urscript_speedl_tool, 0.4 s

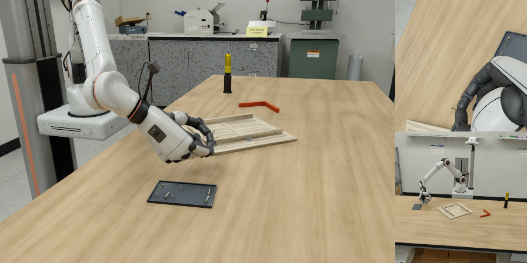R 30 313 827, 68 28 67, 39 64 -66, 0, tips 24 57 154, 27 74 156, 10 62 97, -14 58 87, -30 57 79. Base. Camera 1167, 0 34 94, 100 1 0

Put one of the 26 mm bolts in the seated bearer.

speedl(in_tool([0.017, -0.016, 0.028, 0.02, 0.46, 0.51]), a=5)
rq_move(255)
set_thumb([0.000, 0.000, 0.000])
set_index([0.000, 0.000, 0.000])
set_middle([0.000, 0.000, 0.000])
set_ring([0.000, 0.000, 0.000])
set_little([0.000, 0.000, 0.000])
set_base([0.000, 0.000, 0.000])
